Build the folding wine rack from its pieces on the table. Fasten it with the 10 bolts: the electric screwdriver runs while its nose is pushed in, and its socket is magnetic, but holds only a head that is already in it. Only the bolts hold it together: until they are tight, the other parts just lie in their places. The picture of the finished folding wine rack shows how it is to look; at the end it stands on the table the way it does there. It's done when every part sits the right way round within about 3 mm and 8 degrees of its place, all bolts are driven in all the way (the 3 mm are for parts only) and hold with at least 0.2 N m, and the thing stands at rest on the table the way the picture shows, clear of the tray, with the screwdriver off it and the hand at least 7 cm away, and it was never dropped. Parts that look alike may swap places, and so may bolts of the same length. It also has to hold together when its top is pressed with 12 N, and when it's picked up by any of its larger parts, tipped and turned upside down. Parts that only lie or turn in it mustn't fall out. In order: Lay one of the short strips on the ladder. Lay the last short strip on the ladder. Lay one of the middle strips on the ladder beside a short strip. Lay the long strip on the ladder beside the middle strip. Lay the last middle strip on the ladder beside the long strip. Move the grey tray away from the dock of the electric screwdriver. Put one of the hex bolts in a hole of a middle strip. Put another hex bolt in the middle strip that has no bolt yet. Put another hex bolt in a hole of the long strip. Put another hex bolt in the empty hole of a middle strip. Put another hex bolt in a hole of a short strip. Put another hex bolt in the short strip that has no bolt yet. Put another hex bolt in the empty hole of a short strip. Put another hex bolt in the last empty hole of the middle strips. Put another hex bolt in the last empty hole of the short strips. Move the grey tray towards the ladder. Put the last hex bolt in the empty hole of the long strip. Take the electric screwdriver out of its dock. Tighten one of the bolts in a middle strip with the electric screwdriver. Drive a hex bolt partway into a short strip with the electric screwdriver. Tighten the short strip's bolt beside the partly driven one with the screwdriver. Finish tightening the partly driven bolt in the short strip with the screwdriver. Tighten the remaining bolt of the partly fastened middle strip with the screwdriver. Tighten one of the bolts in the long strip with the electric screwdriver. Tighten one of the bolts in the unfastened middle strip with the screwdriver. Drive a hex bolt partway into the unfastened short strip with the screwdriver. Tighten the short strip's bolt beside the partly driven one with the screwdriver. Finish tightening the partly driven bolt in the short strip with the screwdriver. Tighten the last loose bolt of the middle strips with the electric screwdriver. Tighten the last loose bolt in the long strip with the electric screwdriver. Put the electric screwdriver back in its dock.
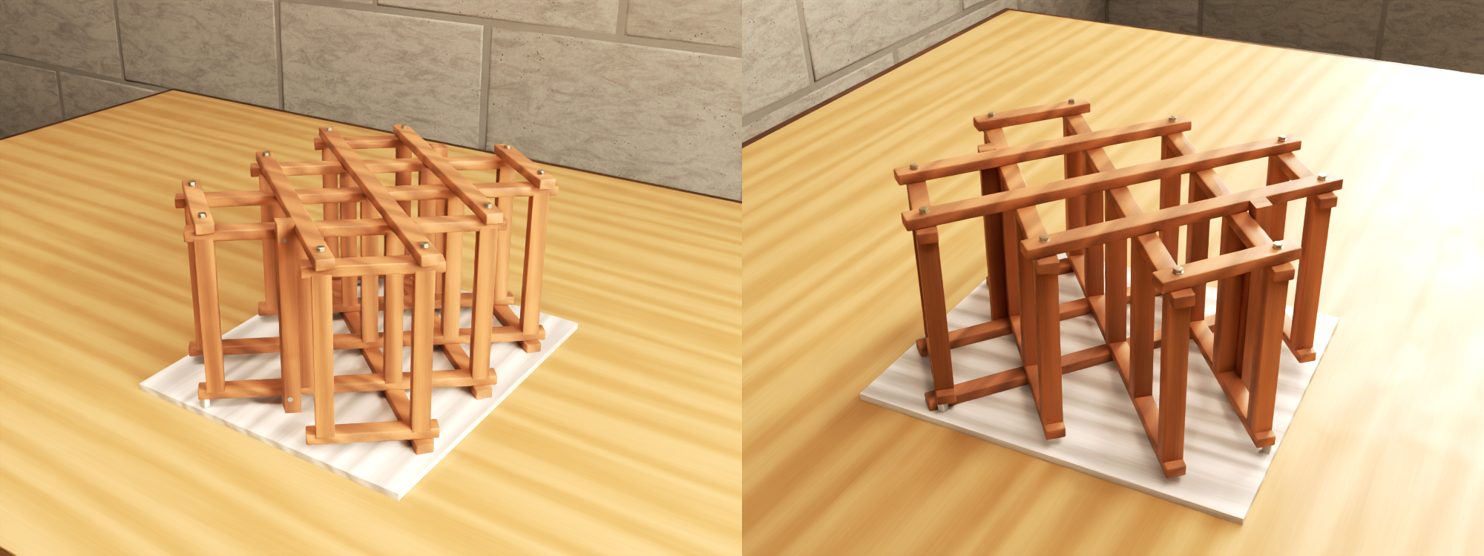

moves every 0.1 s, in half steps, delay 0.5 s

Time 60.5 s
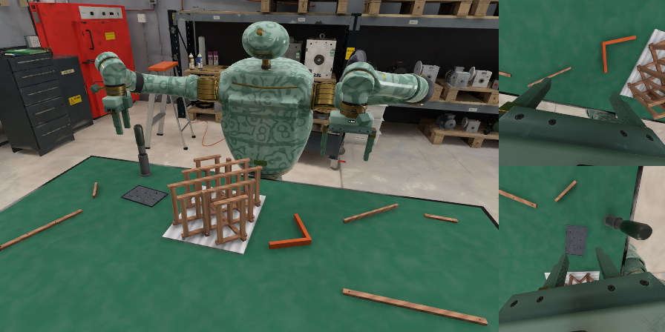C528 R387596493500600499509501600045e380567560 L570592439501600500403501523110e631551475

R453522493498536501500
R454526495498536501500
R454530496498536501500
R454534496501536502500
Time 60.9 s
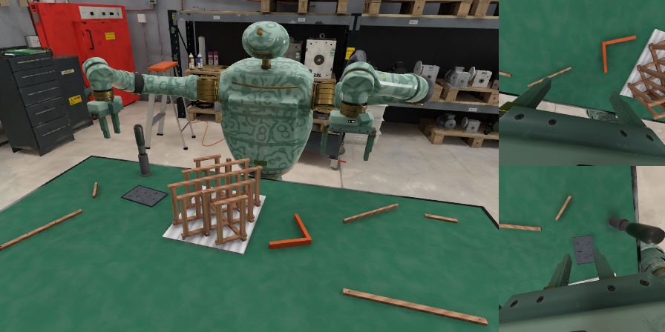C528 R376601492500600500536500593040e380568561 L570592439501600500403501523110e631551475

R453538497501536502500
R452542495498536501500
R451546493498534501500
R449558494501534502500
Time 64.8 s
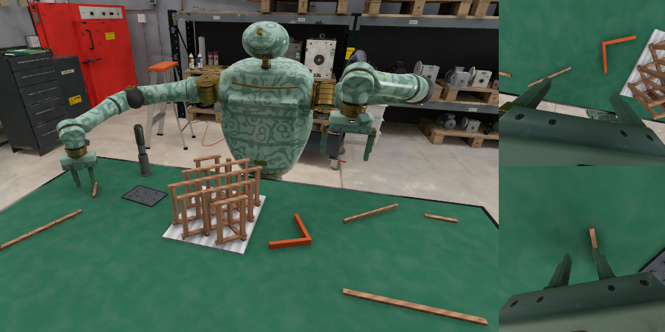C528 R344650488499600500593501536040e381579549 L570592439501600500403501523110e631551475

R513514502
R506514500
R504512501
R503510503
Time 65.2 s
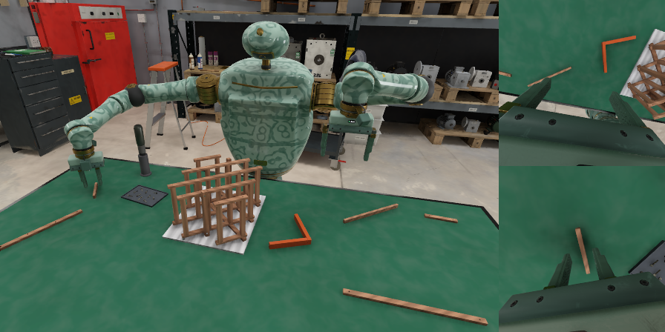C528 R351652489499600500593501536040e381578553 L570592439501600500403501523110e631551475

hold
R501502502
R503500501
R505500503
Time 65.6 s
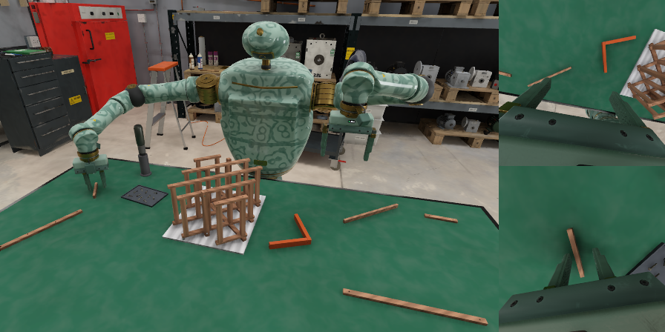C528 R353655489499600500593501537040e381579553 L570592439501600500403501523110e631551475

R508498504
R508496504
R506494504
R506492504
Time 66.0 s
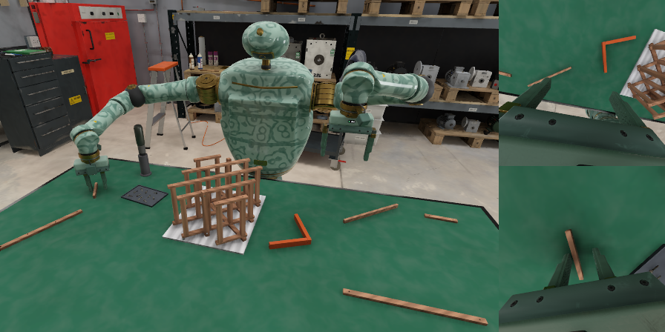C528 R354656490499600500593501537040e381579554 L570592439501600500403501523110e631551475

R508492504
R508492504
R505494503
R504494501
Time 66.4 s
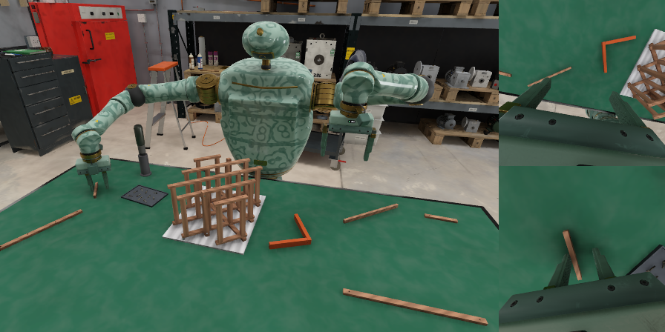C528 R355656490499600500593501537040e381579555 L570592439501600500403501523110e631551475

R503492501
R500492500
R494490502
R487490504
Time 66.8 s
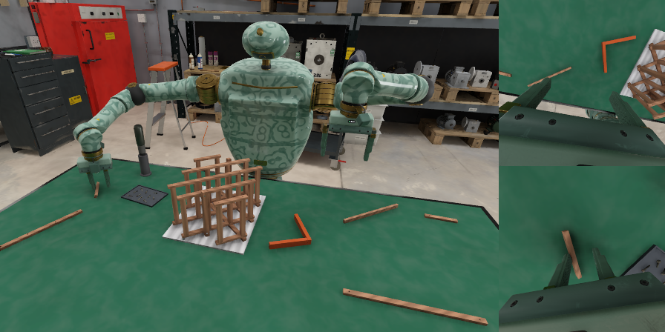C528 R357654491499600500593501537040e380578556 L570592439501600500403501523110e631551475

R483490506
R485494505
R489496504
R492498503
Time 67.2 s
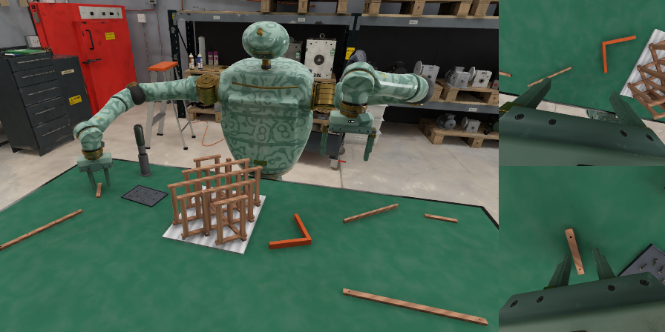C528 R356653491499600500593501537040e380577556 L570592439501600500403501523110e631551475

hold
hold
hold
hold
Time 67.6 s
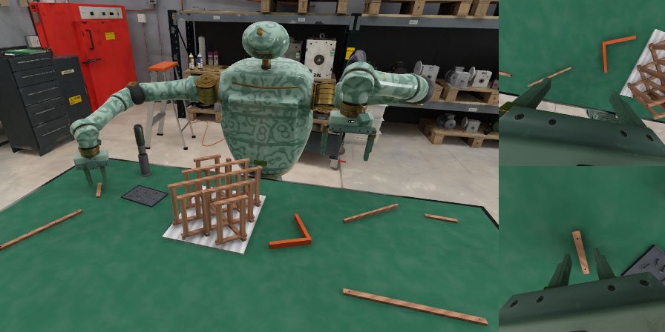C528 R353651492499600500593501537040e380577557 L570592439501600500403501523110e631551475

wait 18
R501500502
R501504502
R499510504500502500500
R499516503
R501518502
R503518501
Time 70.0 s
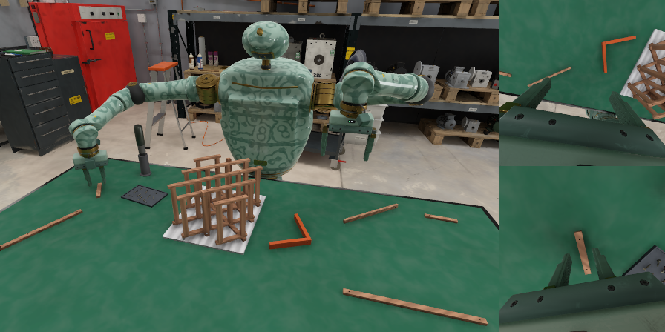C528 R353651492499600500593501537040e380577556 L570592439501600500403501523110e631551475

R501514502
R500510500500500500494
R500506500
R500504500
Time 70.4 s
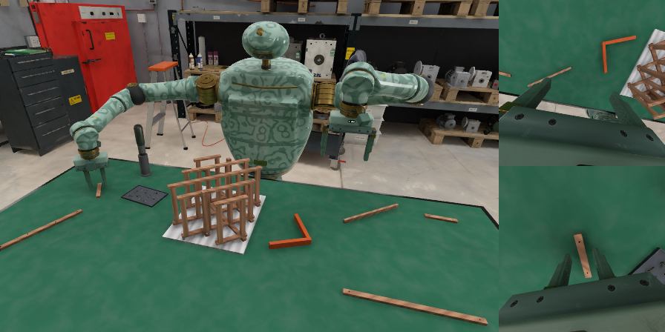C528 R353654492499600500593501536040e380578556 L570592439501600500403501523110e631551475

R500502500500500500504
hold
R501498502
R501498502500500500466
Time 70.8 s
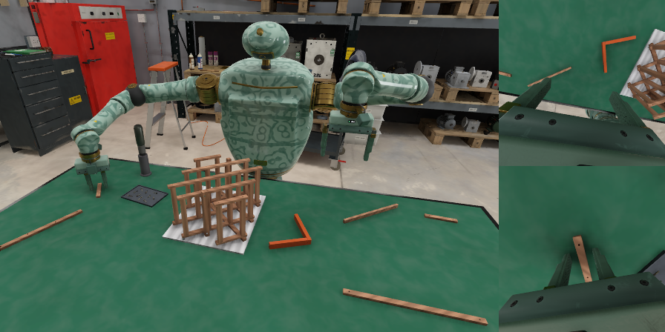C528 R353657492499600500593501536040e381579555 L570592439501600500403501523110e631551475

hold
hold
hold
hold
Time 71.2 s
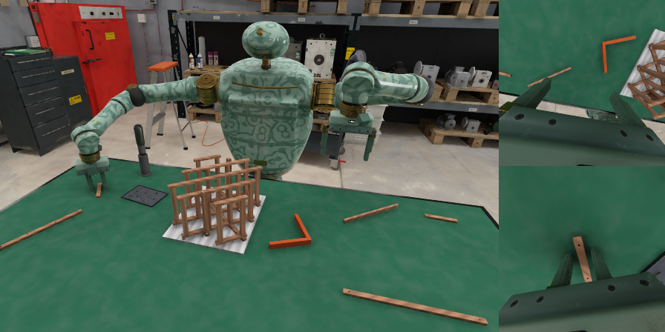C528 R353658492499600500593501536034e381579555 L570592439501600500403501523110e631551475

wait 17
R500496500
R500486500
R501470502
R503446501
R506426500
R522412490
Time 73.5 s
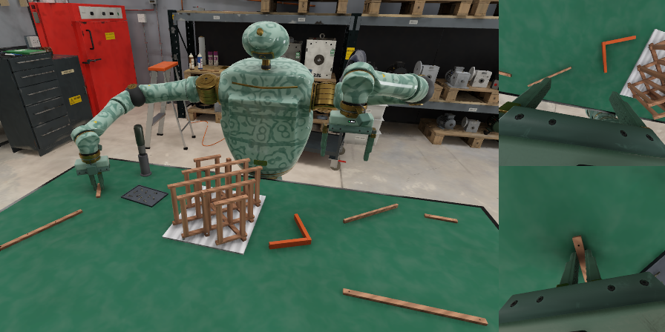C528 R353657493499600500593501536013e381579555 L570592439501600500403501523110e631551475

R538408481500498500500
R554416473500496500500
R567430467502496499500
R576438457501496497500e499488471
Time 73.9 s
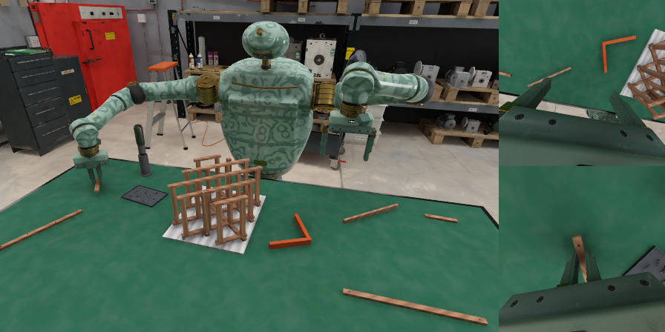C528 R353649493499600500593501536013e380577557 L570592439501600500403501523110e631551475

R583444451501494497500 Le501506497
R584450448500492500500
R586456448500494500500
R588460447500494500500
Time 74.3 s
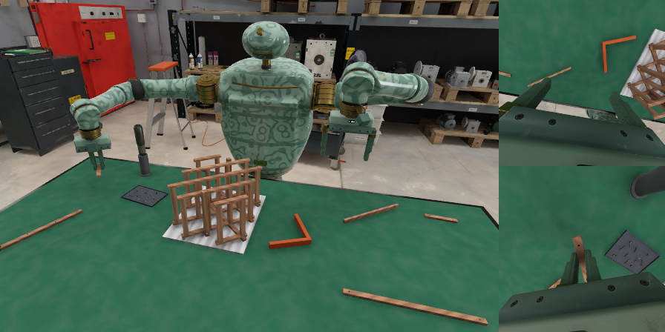C528 R364629487498600500592502538013e380573558 L570592439501600500403501523110e631551475

R588460447499494498500
R586466450499494498500 L501498502
R586472450500492500500
R590478448500492500500
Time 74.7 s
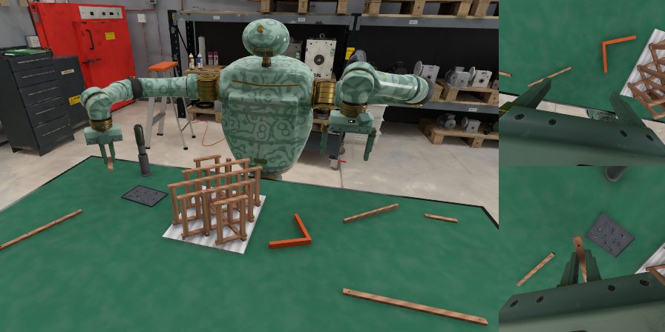C528 R379619478499600500591501542013e380571551 L570592439501600500403501523110e631552475

R595480449500494500500
R593480450499494498500
R588482449499492498500
R590488448499492498500
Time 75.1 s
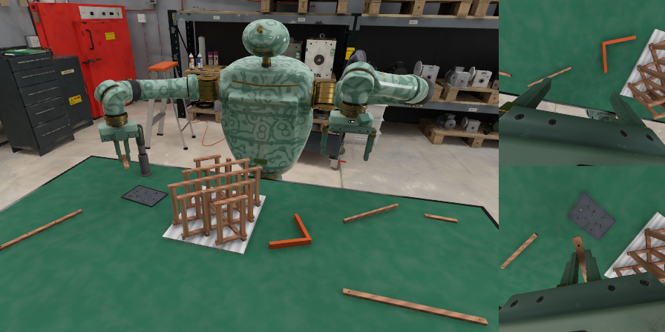C528 R398612466499600500589501546013e382570538 L570592439501600500403501523110e631552475

R592490448500494500500
R590490446498494501500
R586492448498494501500
R578500455497494499500
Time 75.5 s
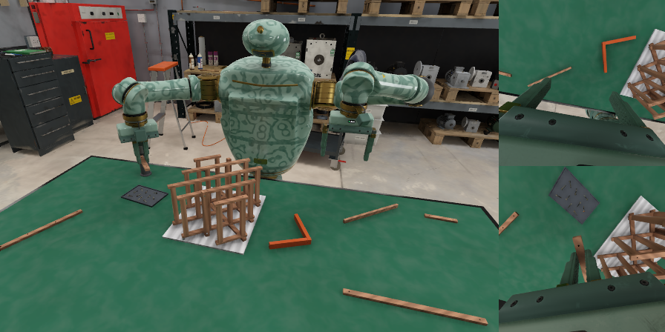C528 R420607454499600500586501551013e390568517 L570592439501600500403501523110e631552475

R566508463497494499500
R544522475
R524532483
R510528492e505524490
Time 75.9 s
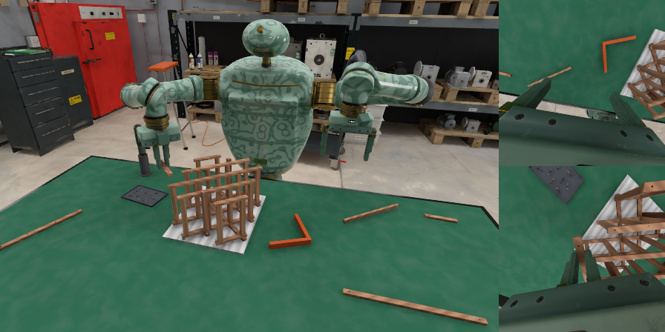C528 R437606444499600500584501555013e398567505 L570592439501600500403501523110e631552475

R501516497500500500500
hold
R501498502
hold
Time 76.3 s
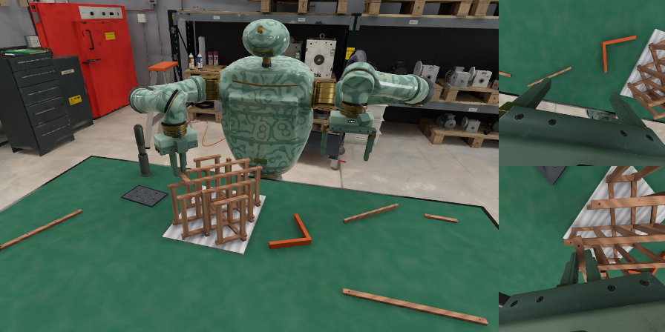C528 R450609436499600500582501557013e409567495 L570592439501600500403501523110e631552475

hold
hold
hold
hold
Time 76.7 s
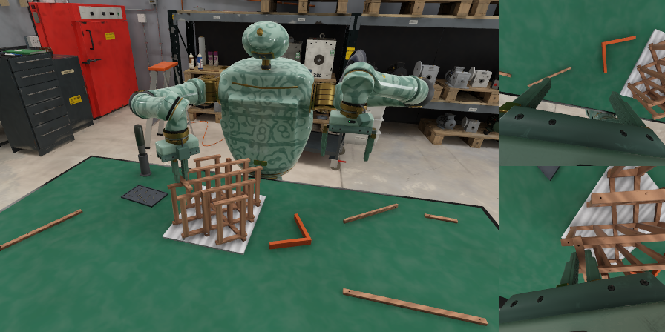C528 R450612435499600500582501557013e409570494 L570592439501600500403501523110e631553474

hold
hold
hold
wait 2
R498498501
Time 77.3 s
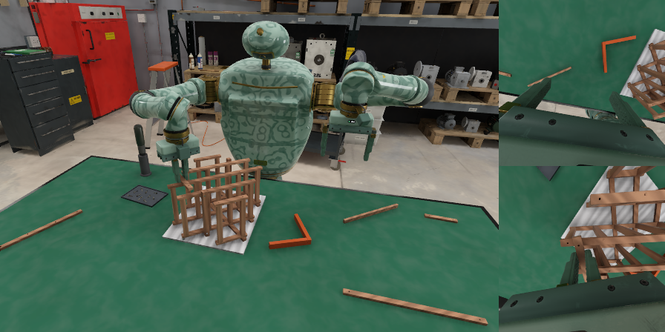C528 R450612436499600500582501557013e409571494 L570592439501600500403501523110e631553474

R496498499
R492498496
R489500493
R487502492
R484504491
R487506492
R490508495
R492510496
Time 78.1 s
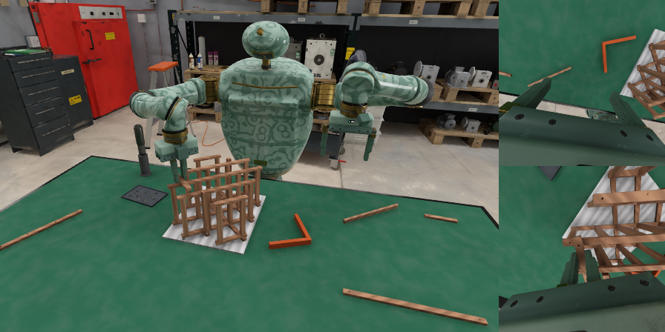C528 R449612435499600500582501557013e409570494 L570592439501600500403501523110e631553474

R497512497
R499510498
R500508500
R501506502
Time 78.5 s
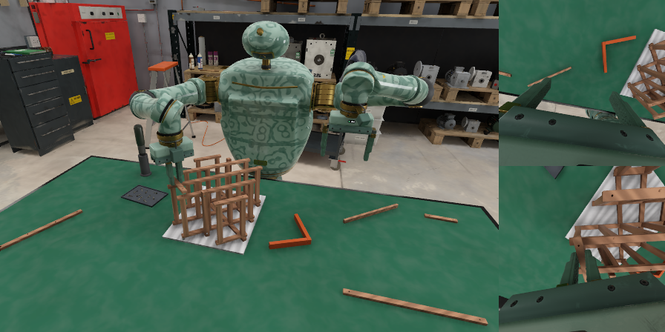C528 R446613433499600500582501557013e409570494 L570592439501600500403501523110e631553474

R501504502
R501502502
R501502502
hold
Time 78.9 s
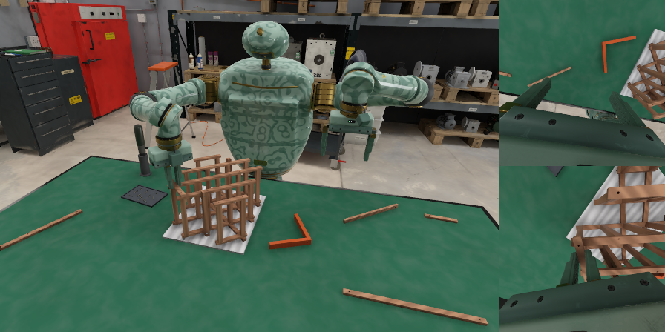C528 R445616432499600500582501557013e409572494 L570592439501600500403501523110e631553474

hold
hold
hold
hold
